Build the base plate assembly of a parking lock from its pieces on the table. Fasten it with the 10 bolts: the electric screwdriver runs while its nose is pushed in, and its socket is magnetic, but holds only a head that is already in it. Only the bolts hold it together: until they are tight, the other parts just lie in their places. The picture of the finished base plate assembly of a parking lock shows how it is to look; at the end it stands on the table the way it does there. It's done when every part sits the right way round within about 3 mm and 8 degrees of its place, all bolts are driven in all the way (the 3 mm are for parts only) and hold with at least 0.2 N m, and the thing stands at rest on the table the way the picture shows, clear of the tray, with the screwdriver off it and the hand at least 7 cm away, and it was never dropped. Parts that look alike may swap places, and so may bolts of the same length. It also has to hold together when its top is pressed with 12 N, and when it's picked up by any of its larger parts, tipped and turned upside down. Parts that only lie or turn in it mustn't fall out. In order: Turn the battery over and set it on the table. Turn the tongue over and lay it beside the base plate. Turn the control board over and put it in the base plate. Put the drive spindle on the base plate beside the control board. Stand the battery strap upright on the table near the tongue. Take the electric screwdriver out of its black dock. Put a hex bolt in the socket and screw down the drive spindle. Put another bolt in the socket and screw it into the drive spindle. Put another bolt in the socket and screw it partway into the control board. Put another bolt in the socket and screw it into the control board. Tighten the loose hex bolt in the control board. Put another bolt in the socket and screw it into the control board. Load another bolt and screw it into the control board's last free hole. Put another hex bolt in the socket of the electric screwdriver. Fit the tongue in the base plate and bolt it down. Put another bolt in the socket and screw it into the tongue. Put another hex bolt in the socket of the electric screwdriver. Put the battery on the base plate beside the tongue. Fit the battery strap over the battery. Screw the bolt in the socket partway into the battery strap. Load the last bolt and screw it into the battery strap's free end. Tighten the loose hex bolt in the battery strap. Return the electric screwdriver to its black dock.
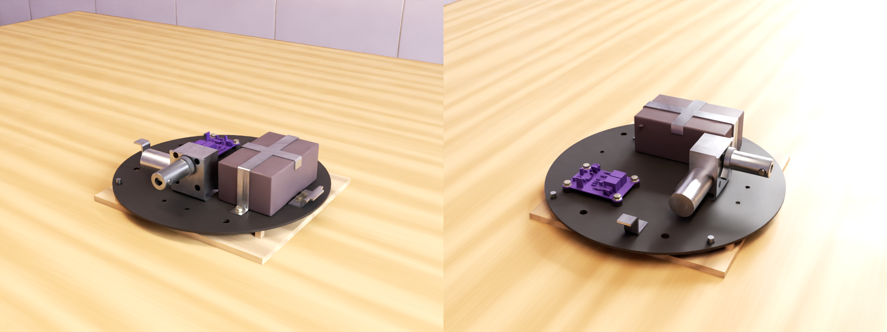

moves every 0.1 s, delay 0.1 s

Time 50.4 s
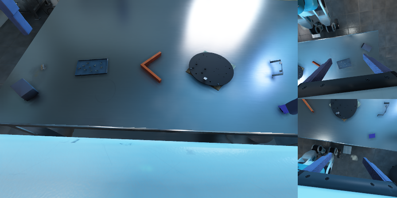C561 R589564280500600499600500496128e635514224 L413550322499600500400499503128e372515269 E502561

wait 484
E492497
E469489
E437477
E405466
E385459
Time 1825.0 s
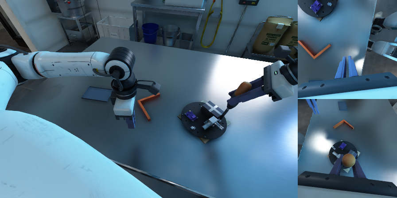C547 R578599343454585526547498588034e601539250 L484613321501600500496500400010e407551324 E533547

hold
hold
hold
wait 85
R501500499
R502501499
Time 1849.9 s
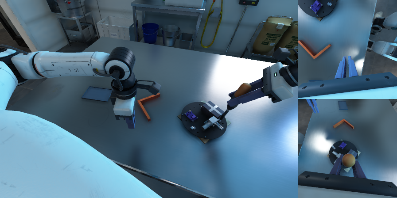C547 R578600342454585526547498589034e601540250 L484613321501600500496500400010e407551325 E533547

R499502500
R499503500
R500503500
R500501500
hold
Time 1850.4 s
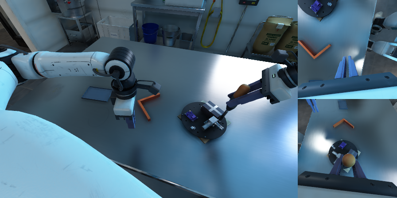C547 R578602342454585526547498589034e601540250 L484613321501600500496500400010e407551324 E533548

hold
hold
hold
hold
hold
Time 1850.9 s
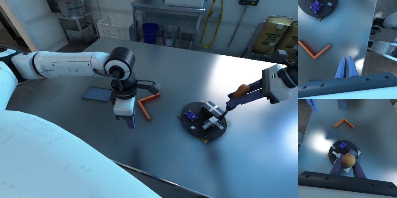C547 R578602342454585526547498588034e601540250 L484613321501600500496500400010e407551324 E533548

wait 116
R500500500
R499503500
R499505500
R499507500
R500506500
R500505500
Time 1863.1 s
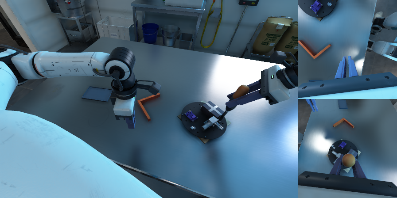C547 R578603343454585526547498588034e601541251 L484613321501600500496500400010e408551325 E533547

hold
hold
hold
R500506501
hold
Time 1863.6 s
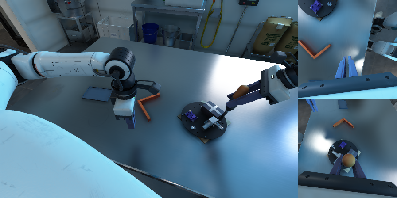C547 R578603343454585526547498588034e601541251 L484613321501600500496500400010e408551325 E533548

R500505500
hold
hold
hold
hold
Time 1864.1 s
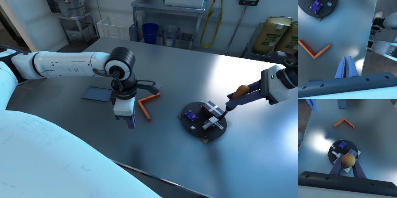C547 R578603343454585526547498588034e601541251 L484613321501600500496500400010e408551325 E533547

R500506500
hold
hold
hold
hold
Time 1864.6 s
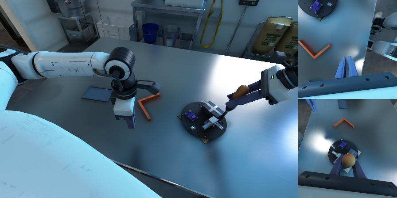C547 R578603343454585526547498588034e601541251 L484613321501600500496500400010e408551325 E533548

hold
hold
hold
hold
hold
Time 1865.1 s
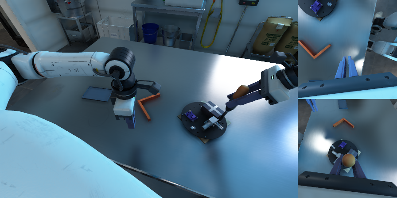C547 R578603343454585526547498588034e601541251 L484613321501600500496500400010e408551325 E533547

hold
hold
hold
R500506500
hold
